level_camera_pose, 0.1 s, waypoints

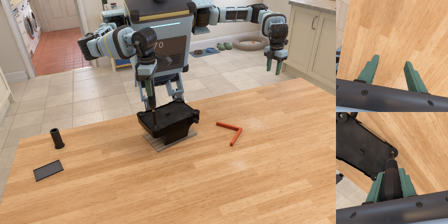R -104 478 928, 0 100 1, -18 1 -98, 29. L 513 598 1297, 1 100 0, 46 0 -89, 51. Base. Camera 1550, -4 53 85, 100 7 0
R474620482500600501482501402029 L628649574501600500546500411051 B500500500

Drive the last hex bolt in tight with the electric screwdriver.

R474619482500600501481501402000 L628650574500600500546500411051
